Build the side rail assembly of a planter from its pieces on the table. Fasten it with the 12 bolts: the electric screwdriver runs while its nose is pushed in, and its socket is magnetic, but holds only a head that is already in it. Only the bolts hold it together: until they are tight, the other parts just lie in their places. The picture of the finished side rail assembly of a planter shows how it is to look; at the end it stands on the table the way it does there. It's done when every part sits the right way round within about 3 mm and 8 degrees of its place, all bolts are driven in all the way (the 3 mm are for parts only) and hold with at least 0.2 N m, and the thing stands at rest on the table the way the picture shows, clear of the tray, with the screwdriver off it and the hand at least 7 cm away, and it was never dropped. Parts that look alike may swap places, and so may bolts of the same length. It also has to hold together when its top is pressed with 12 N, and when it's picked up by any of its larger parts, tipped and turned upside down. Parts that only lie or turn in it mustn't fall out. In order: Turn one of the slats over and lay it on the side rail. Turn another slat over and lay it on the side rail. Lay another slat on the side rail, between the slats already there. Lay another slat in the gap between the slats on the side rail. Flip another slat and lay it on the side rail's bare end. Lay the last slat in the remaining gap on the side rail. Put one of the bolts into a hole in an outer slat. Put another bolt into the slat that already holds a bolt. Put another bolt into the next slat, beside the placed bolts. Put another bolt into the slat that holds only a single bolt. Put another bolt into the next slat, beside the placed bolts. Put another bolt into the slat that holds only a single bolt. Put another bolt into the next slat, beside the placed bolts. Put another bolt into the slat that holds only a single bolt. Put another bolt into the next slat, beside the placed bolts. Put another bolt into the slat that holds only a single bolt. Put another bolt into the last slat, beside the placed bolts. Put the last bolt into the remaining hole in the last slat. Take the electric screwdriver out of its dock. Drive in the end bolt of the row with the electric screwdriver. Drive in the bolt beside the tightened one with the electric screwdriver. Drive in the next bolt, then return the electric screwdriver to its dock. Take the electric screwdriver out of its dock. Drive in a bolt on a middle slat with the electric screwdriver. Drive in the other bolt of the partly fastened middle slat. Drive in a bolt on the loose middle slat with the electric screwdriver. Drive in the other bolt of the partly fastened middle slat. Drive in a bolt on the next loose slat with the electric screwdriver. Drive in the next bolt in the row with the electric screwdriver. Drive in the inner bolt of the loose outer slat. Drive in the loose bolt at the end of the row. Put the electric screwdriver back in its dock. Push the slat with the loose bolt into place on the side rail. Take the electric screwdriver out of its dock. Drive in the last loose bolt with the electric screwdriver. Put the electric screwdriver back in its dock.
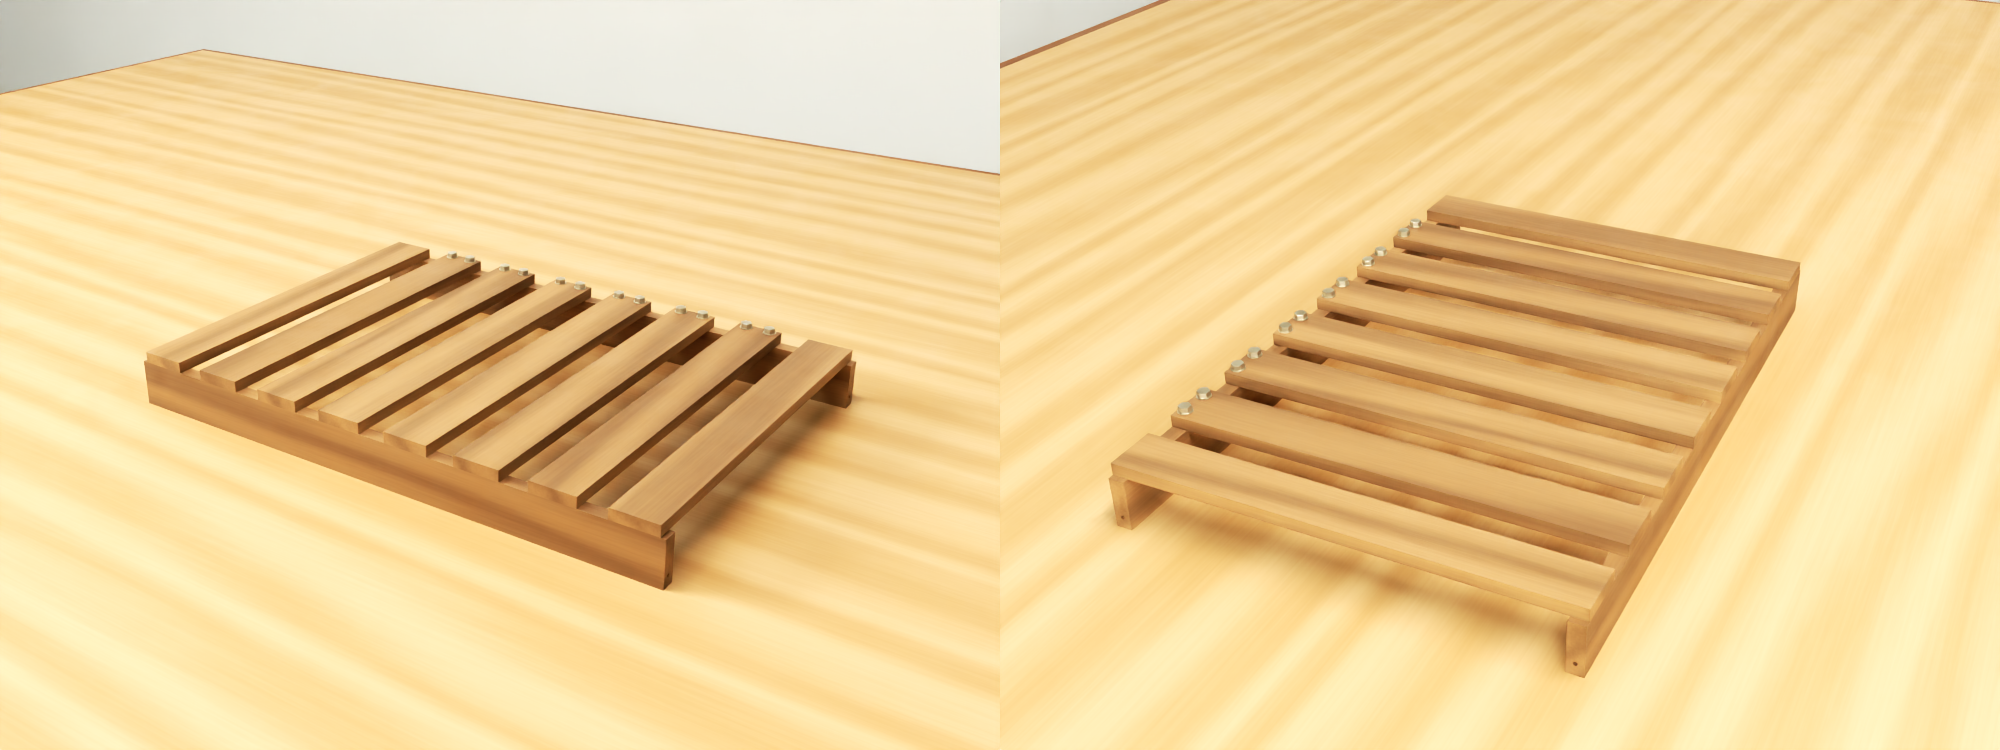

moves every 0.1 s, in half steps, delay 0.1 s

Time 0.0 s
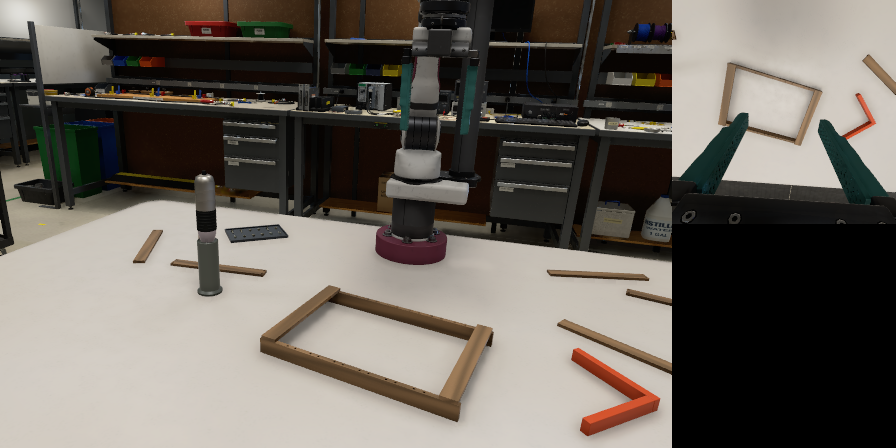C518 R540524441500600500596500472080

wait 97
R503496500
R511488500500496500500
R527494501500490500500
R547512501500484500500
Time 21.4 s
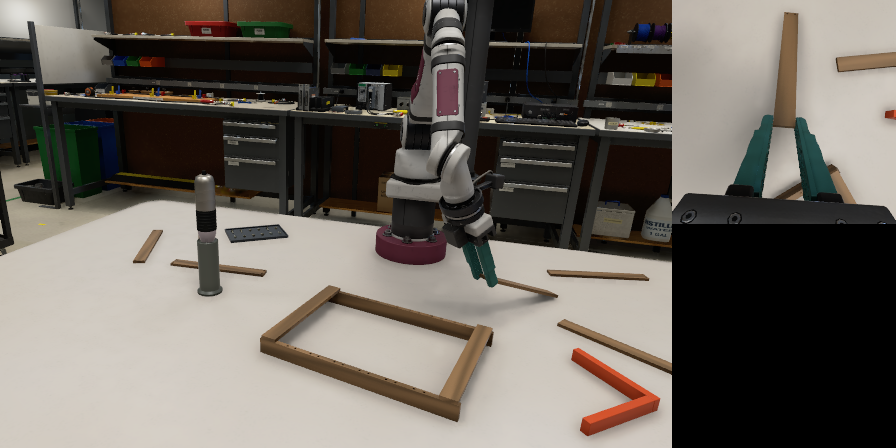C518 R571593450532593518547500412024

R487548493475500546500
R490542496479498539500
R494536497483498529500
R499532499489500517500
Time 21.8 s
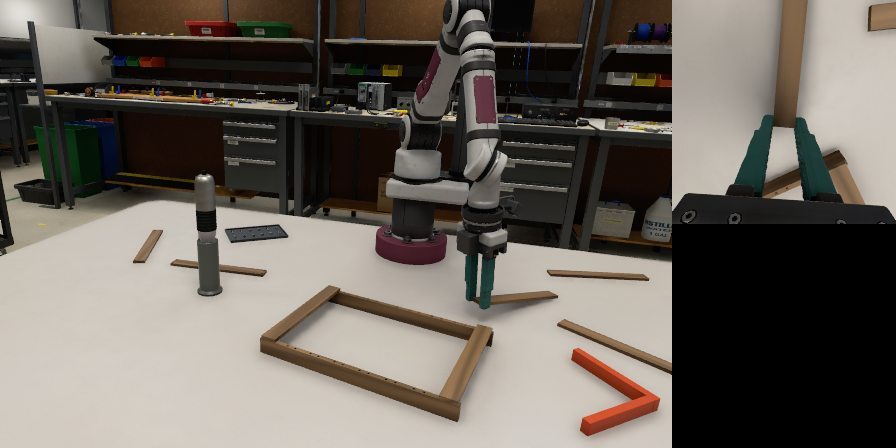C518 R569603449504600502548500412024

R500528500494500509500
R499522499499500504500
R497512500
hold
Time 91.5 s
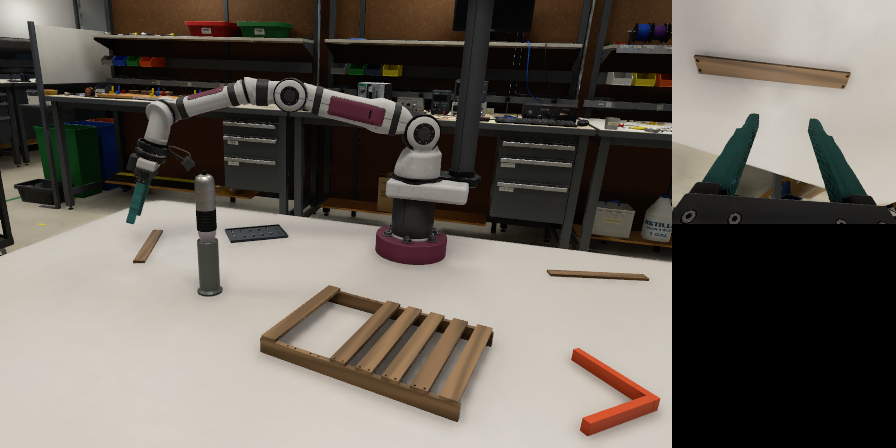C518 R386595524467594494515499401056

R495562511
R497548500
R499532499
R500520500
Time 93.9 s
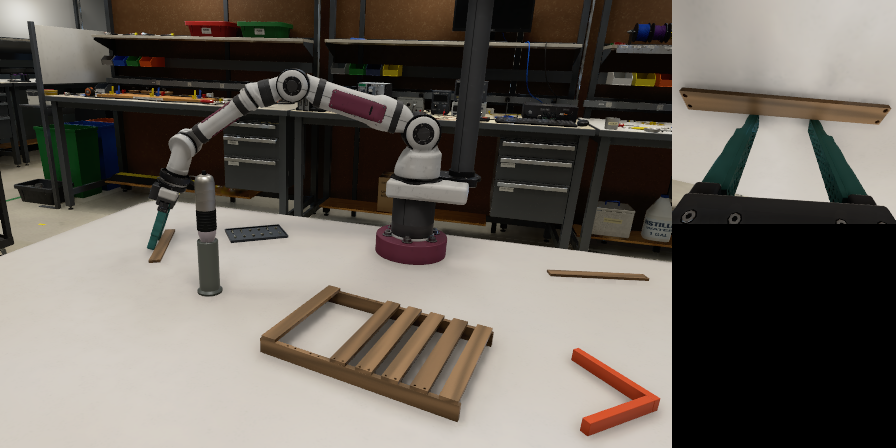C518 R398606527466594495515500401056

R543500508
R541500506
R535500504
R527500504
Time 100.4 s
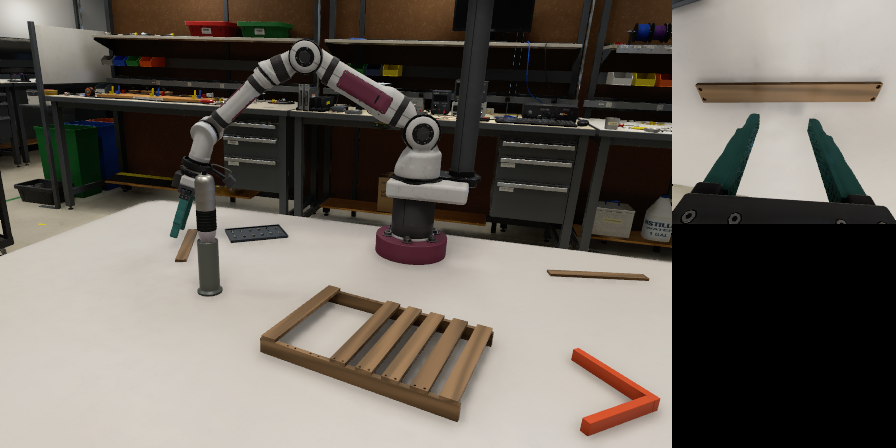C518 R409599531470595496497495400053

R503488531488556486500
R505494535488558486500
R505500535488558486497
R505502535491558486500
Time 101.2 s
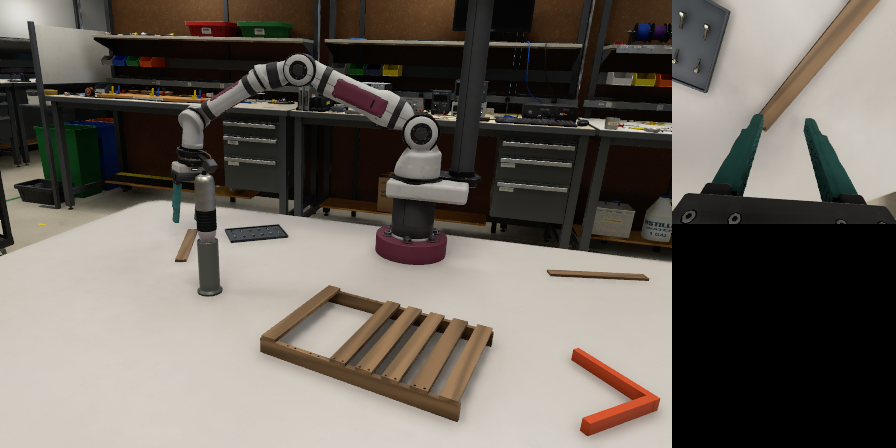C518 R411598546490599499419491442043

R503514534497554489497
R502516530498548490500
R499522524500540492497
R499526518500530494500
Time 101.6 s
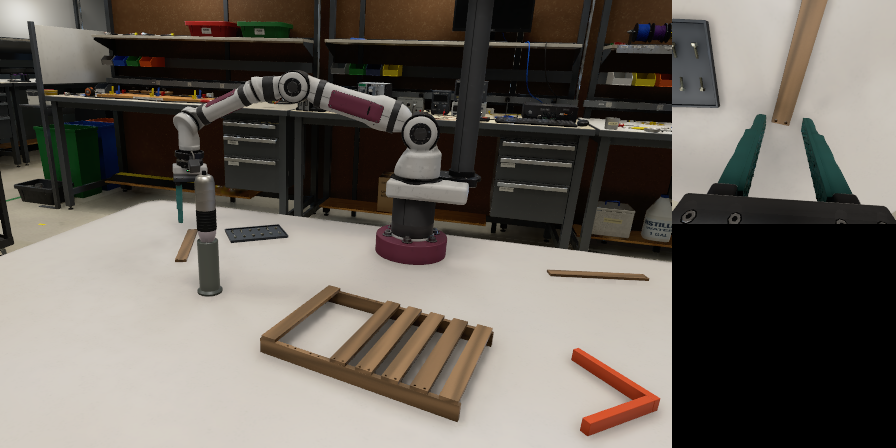C518 R411602554499600500402499479037

R500526511500520497497
R500522506
R500514503500502500500
hold
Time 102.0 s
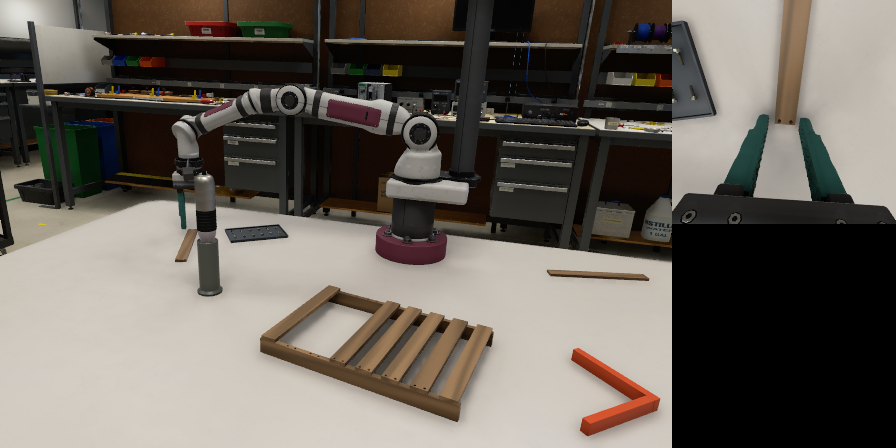C518 R412606555500600500401500485034

R500502500
hold
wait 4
R499504499
R499508496500500500497
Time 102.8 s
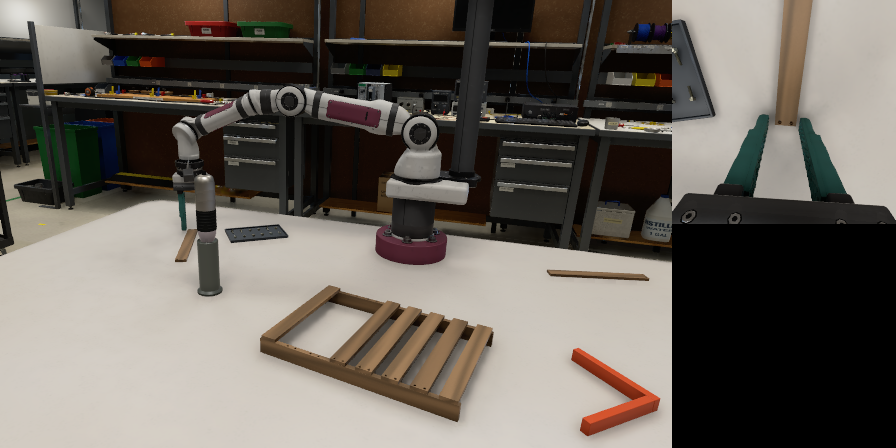C518 R411607555500600500401500485034

R500508497
hold
R500502500500500500497
hold
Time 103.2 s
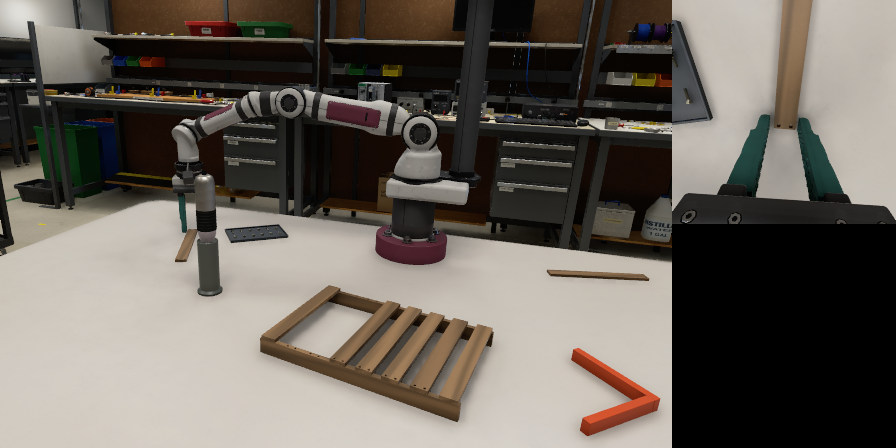C518 R411608554500600500401500485028

R500500500500500500497
hold
R500500500500500500497
hold
hold
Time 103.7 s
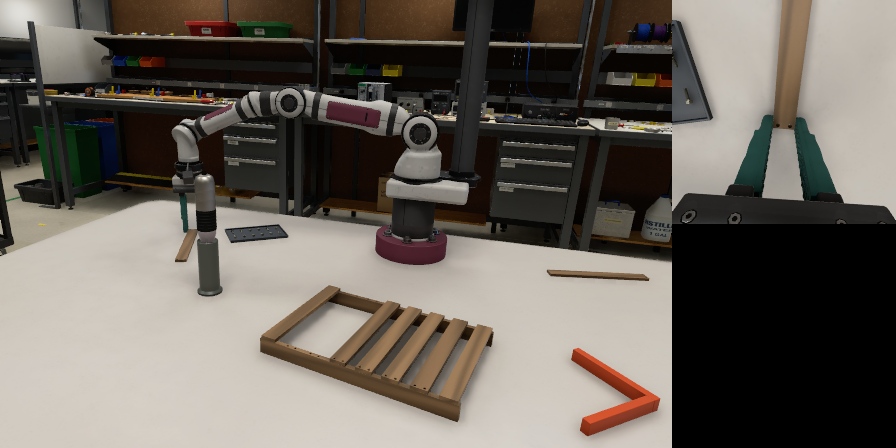C518 R411608554500600500401500485024

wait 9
R499488499
R499470499
R501448499
R504428499503500500500
R508412494508498500500
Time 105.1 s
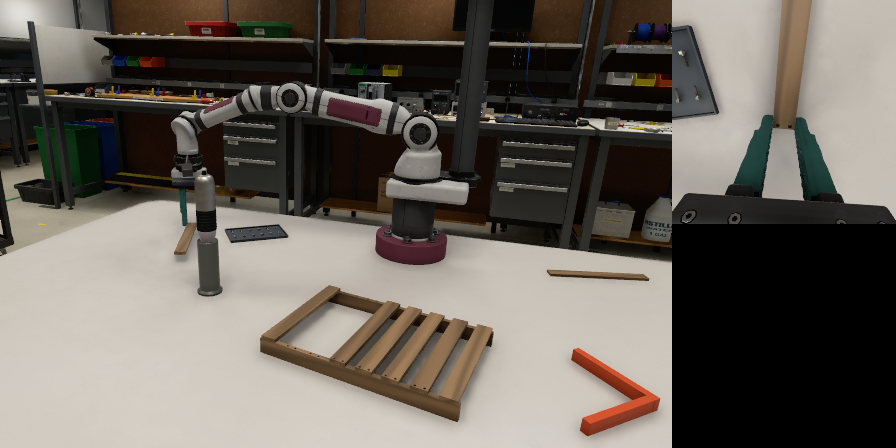C518 R411599554499600500401500485024

R517406488514496500500
R525406483521496501500
R535408478531496502500
R545416471538494504500
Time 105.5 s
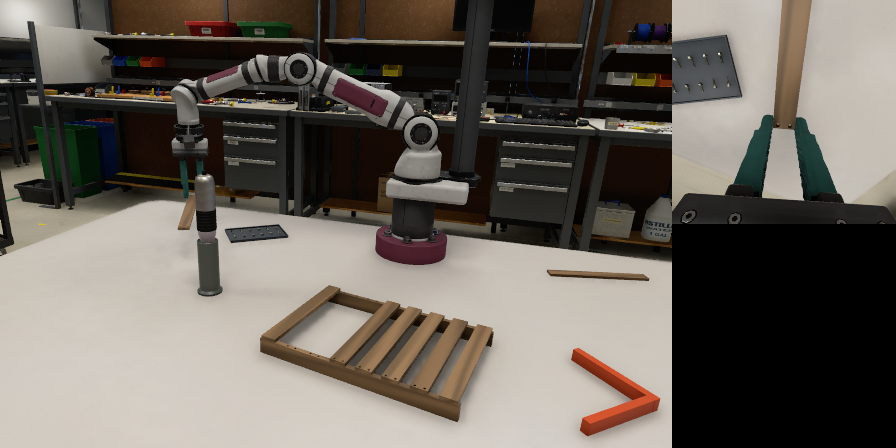C518 R416579551497599514402500483024

R552424464545492505500
R557434461552490506500
R557446458554490508500
R557456458554492510500
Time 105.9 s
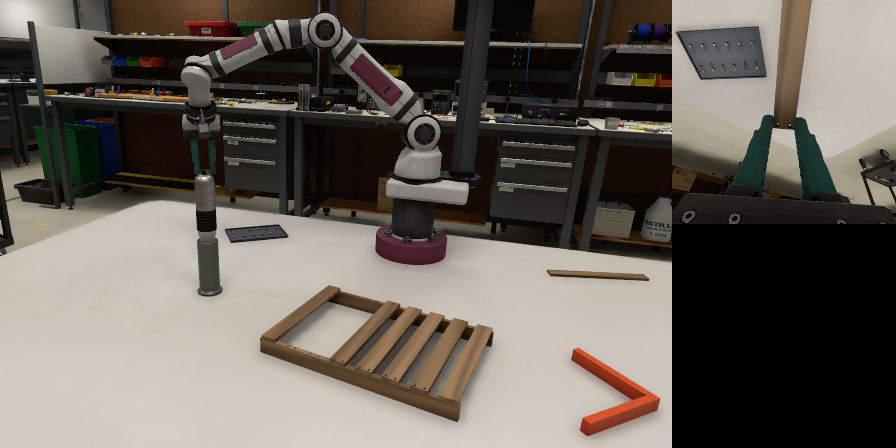C518 R427563543489588547403501476024

R560464458554492510500
R559472457554492513500
R556476454554490516500
R556480454554490516500
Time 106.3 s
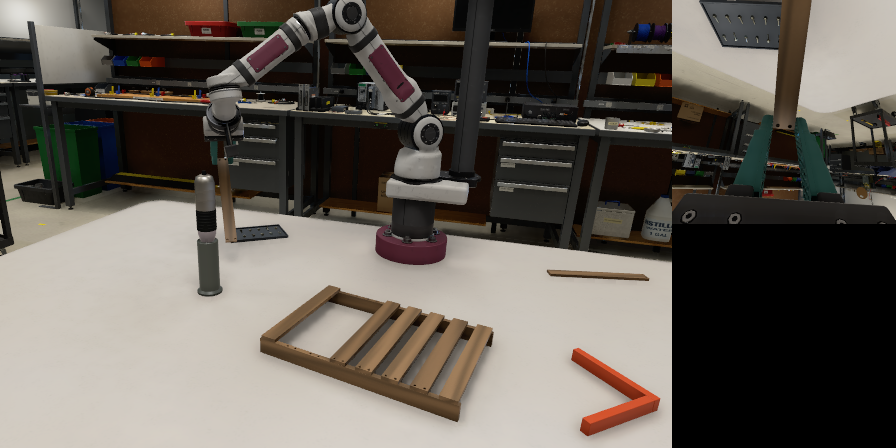C518 R440556534476560576405502469024

R557484455555492518500
R562490457555490520500
R567494457556490523500
R567496457557490525500
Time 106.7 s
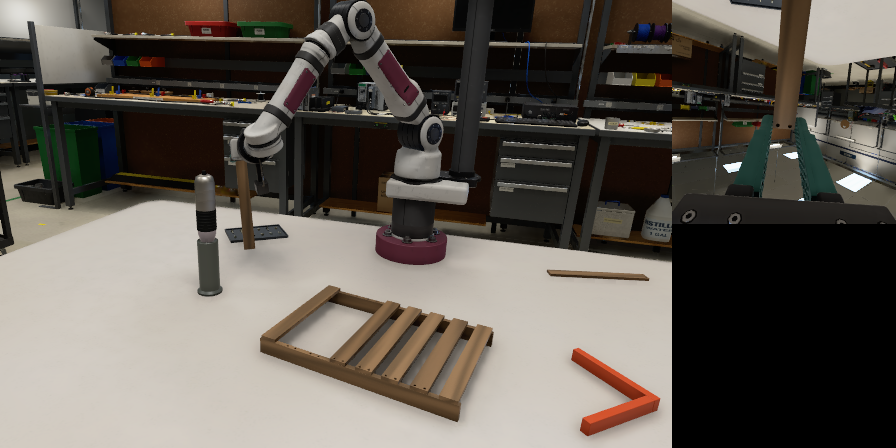C518 R453552524463521590408502462024

R563500455556490526500
R556506460548490525500
R550512465541492521500
R536520477528496514500
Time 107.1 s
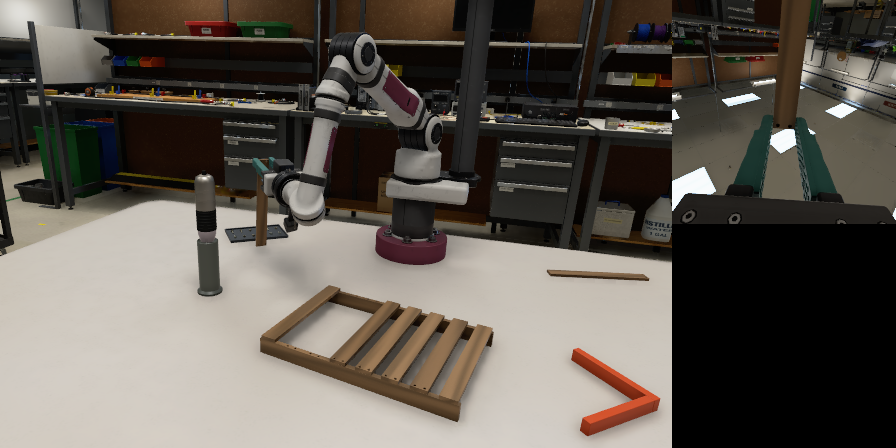C518 R466553514455478587411501454024

R521528487516498510500
R517528480504498504500
R519522466494500497500
R523520453479500488500
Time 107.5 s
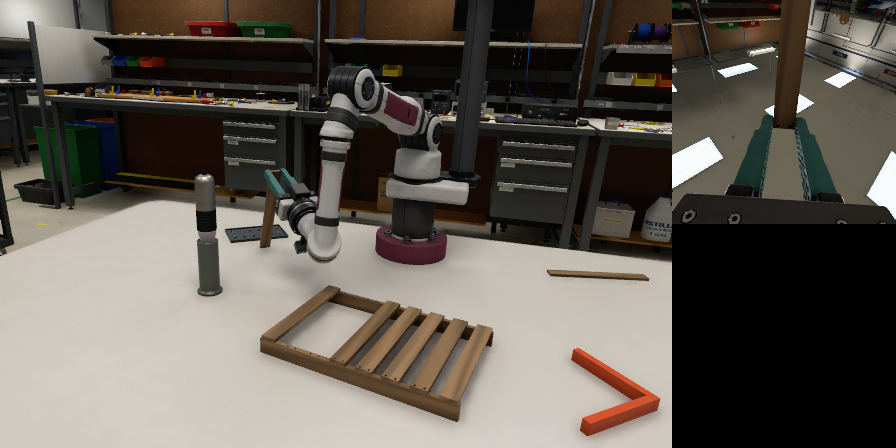C518 R471558509455468583412500452024

R527526443463500478500
R530530440454500475500
R530530443450502474500
R529532447450502474500
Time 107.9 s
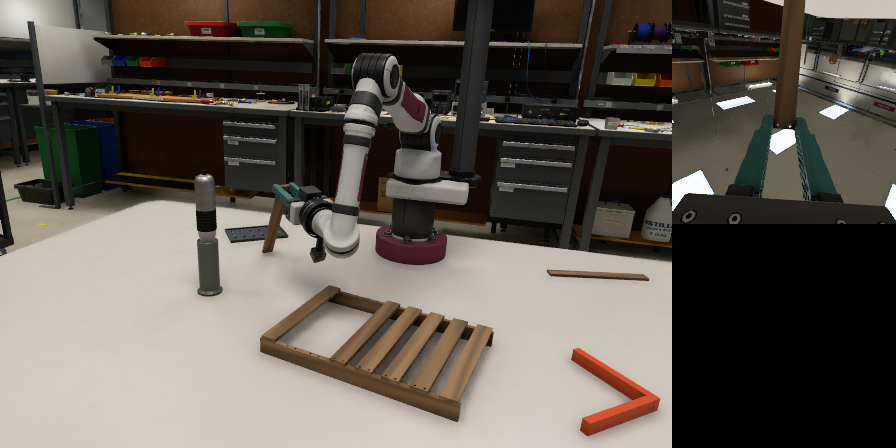C518 R479565495452504588412501452024

R526538450450500474500
R525540454450500474500
R525540457449500473500
R522544460449500473500
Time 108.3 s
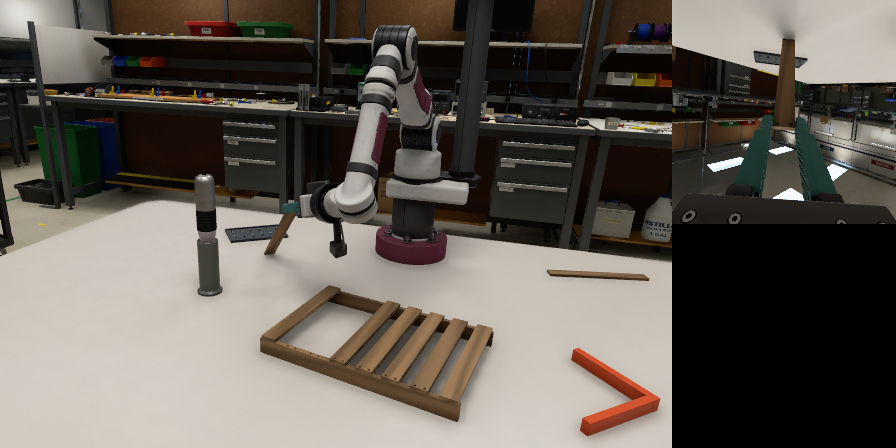C518 R484572486456540581412501452024

R519548463450502474500
R518550467450502474500
R515552470449500473500
R511554472449500473500
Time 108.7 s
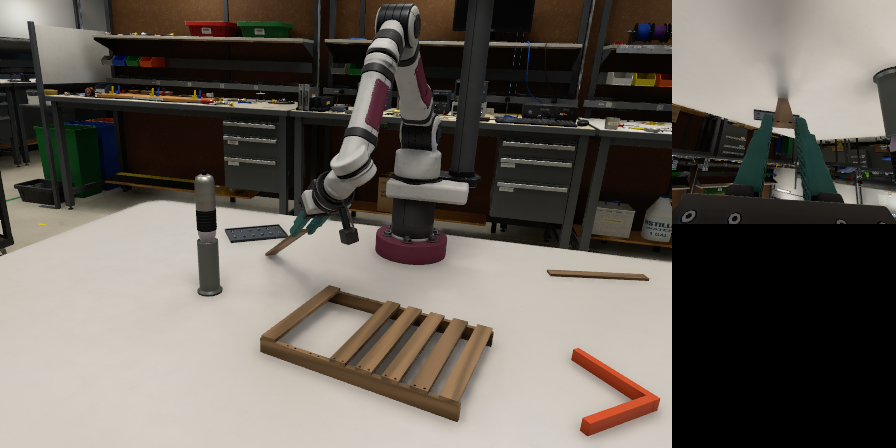C518 R488583478468574559412500452024

R509554473449500473500
R510554479449500473500
R510554484450500471500
R507548490454500475500
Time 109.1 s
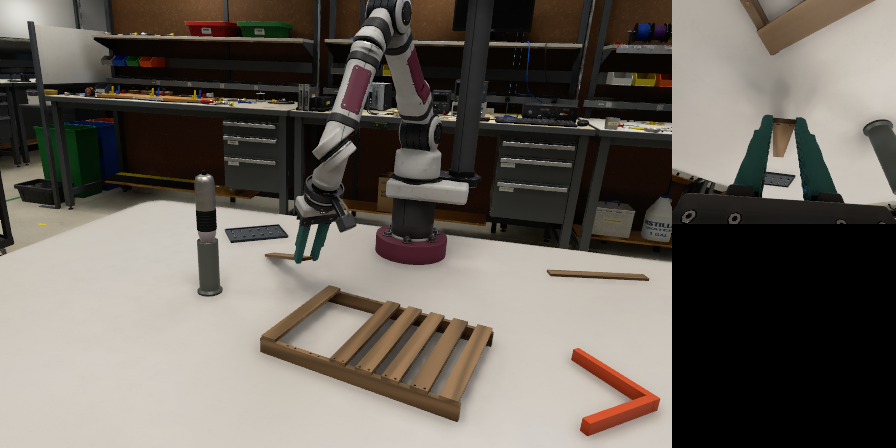C518 R491597473488597523412501452024

R504540493460500481500
R499534496470500485500
R499530499481502490500
R500526500
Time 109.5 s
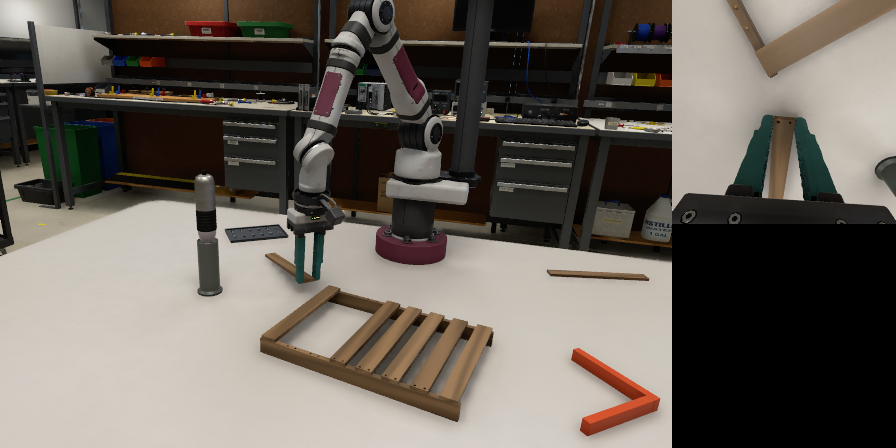C518 R491604472499600502412500452024

R501518501
R501510501499500499500
R500504500
hold
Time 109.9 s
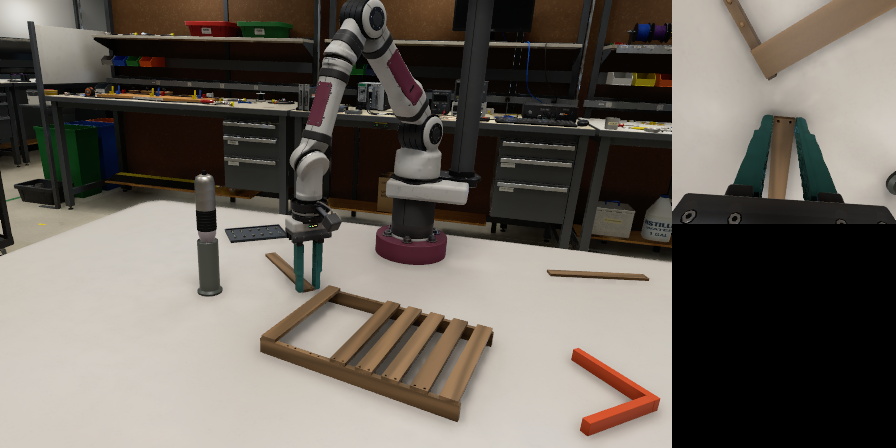C518 R491607472500600500412500452024

hold
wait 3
R500498500
R500488500
R501474496500502500500
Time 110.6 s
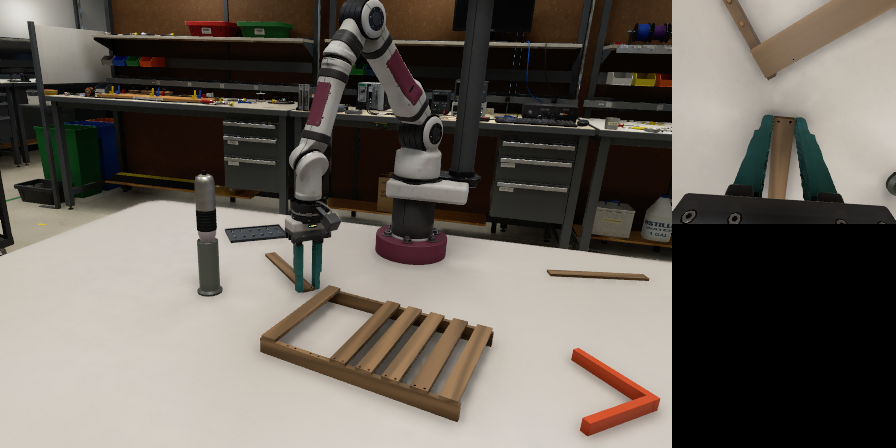C518 R491605472500600500412500453024

R500458477500510500500
R496448455500520500500
R496454432500532500500
R497466414500542500500
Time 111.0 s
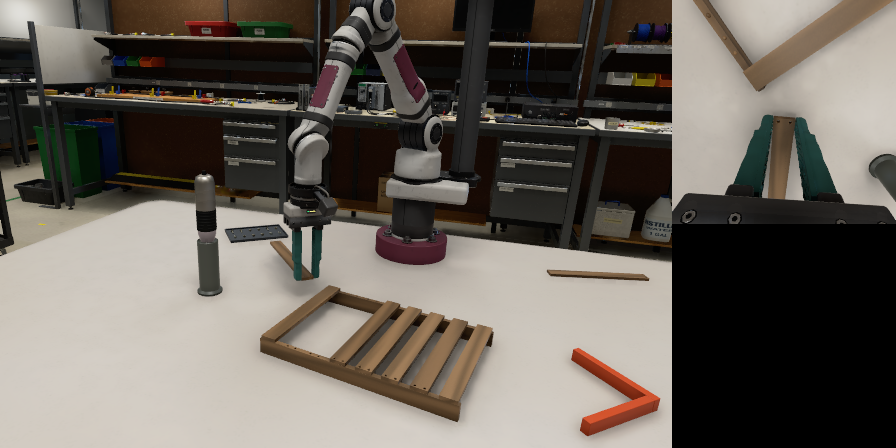C518 R490595460500600500405500470024

R499476404500546500500
R497484400499546499500
R498492398497546500500
R498496395497548500500
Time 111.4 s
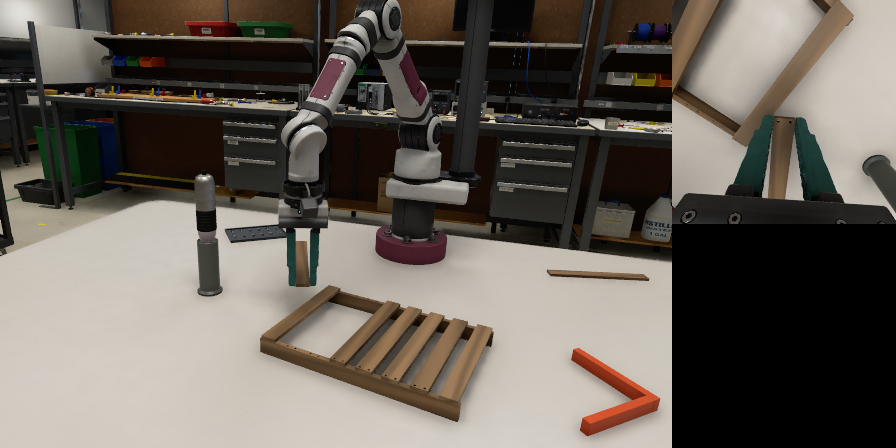C518 R490592441500600501400500501024

R497502400497548500500
R496510407497546500500
R494514417497540500500
R496516429496532501500
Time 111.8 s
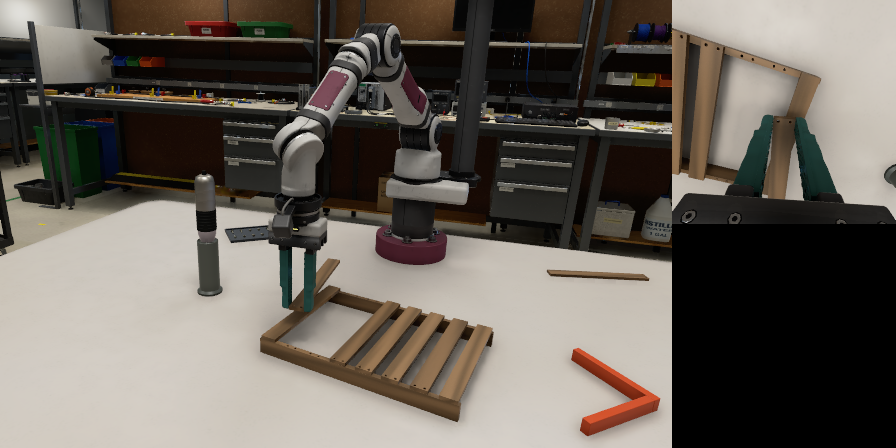C518 R489594419500600501407500537024

R498524445496524501500
R499532460497518500500
R500528477497510500500
R497522489
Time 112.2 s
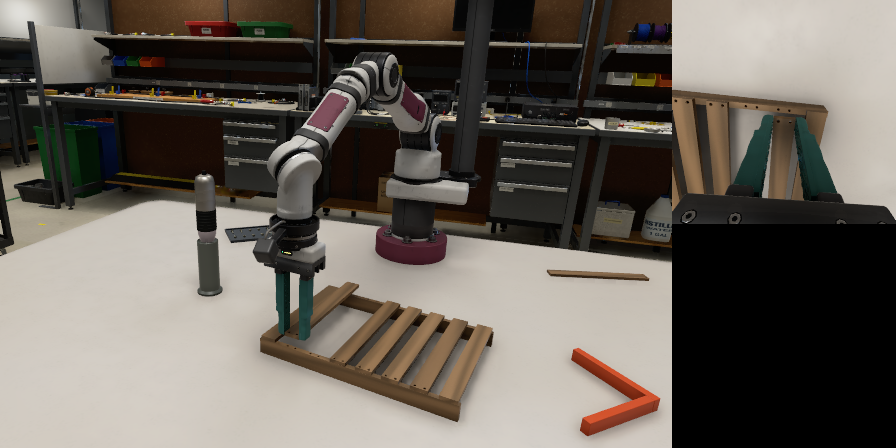C518 R489600412500600499412500547024

hold
R499504499
hold
hold
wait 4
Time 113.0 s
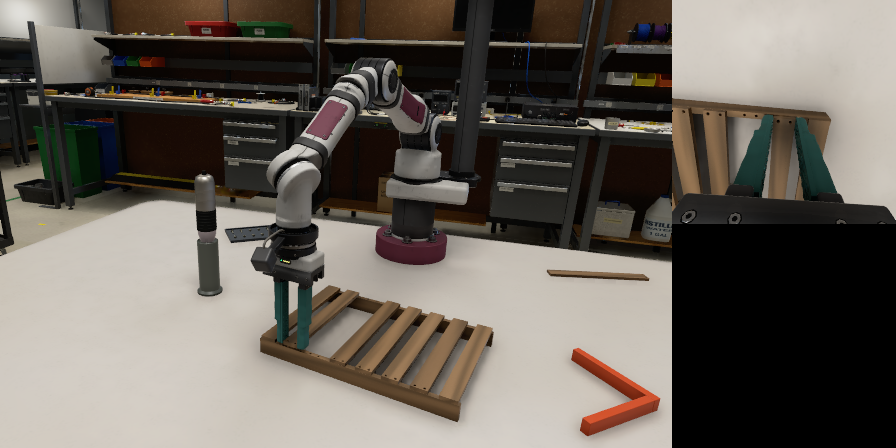C518 R489601411500600499412500547024

hold
R500502500
R503504500
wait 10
R497502500500502500500
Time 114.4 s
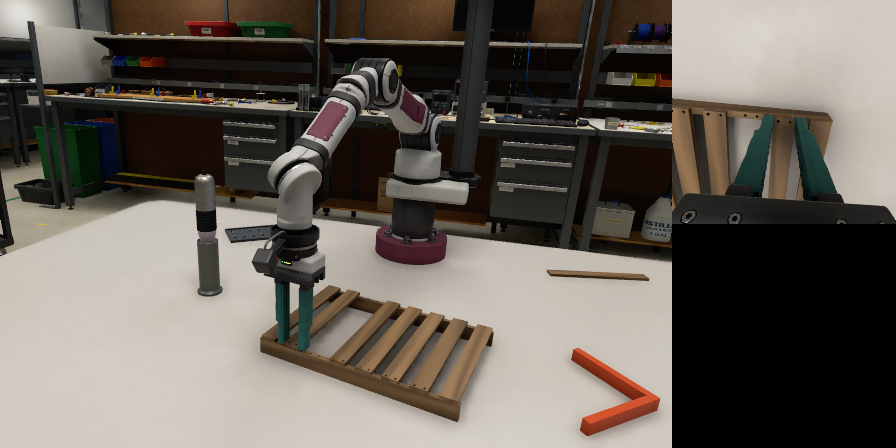C518 R489601411500600499412500547024

hold
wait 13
R500500500500500500507
hold
hold
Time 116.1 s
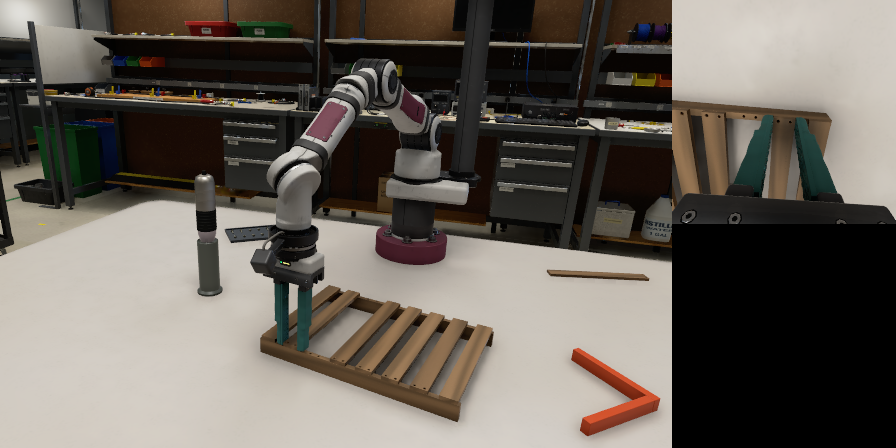C518 R489601411500600499412500548031

hold
hold
R499488499
R503474497
R523470500501494499500
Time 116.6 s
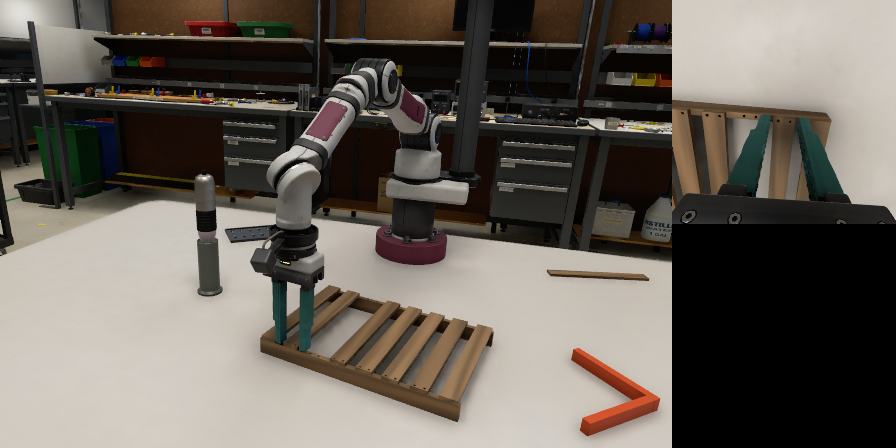C518 R489599411500600499412500548031

R548474502503486500503
R571480505503478500500
R589486509504472499500
R599488510504472499500
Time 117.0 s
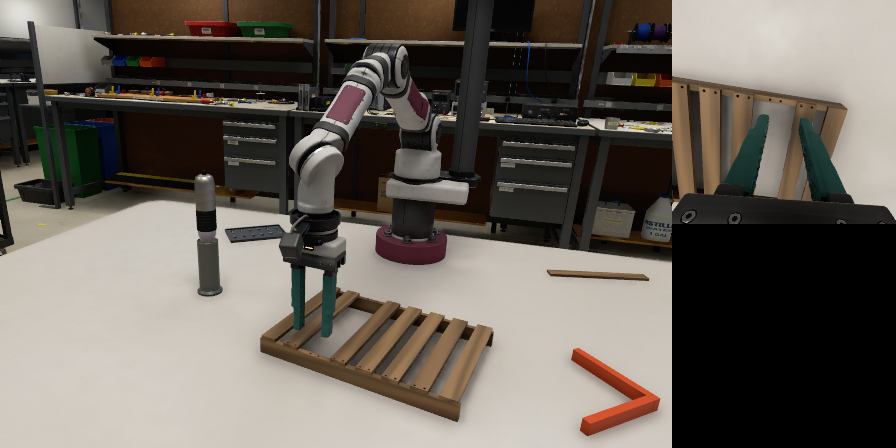C518 R501594412500600500407500536034

R603490508504472499500
R601494511504470499500
R599498515506470497500
R601500520506472497500
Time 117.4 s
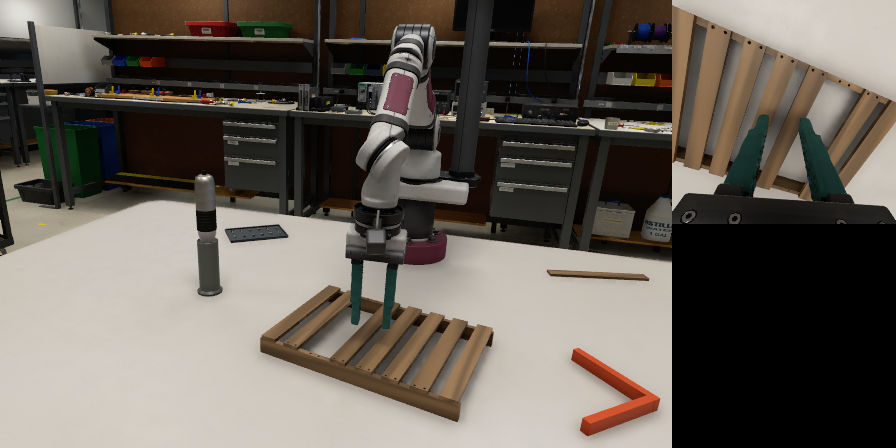C518 R523592414499600503401499514034

R601498522504472499500
R601500525504472499500
R601504525506472500500
R599504530506472500500
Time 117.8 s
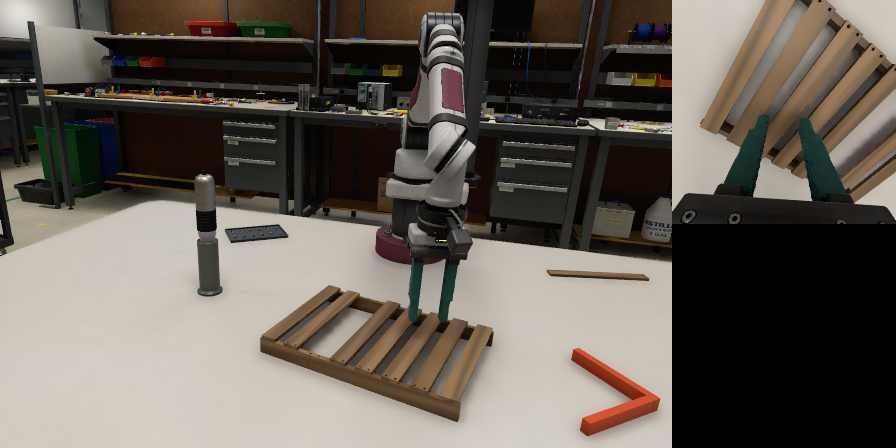C518 R545592419498600505400498493034

R598504534504472499500
R595502537504472499500
R594500538504470499500
R591500541504470499500
